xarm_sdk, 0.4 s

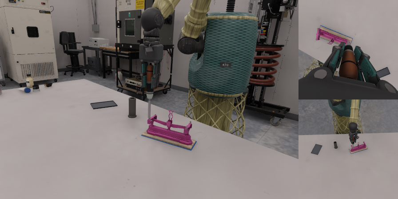R 633 -332 246, 0 0 -100, -17 -99 0, 28. Camera 1378 -160 429, -92 -22 -32, -24 97 3
arm.set_servo_cartesian([632.6, -332.4, 245.8, 179.9, 0.0, -9.7])
arm.set_gripper_position(214)

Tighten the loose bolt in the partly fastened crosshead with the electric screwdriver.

arm.set_servo_cartesian([633.0, -331.9, 245.0, 179.8, 0.0, 0.8])
arm.set_gripper_position(0)
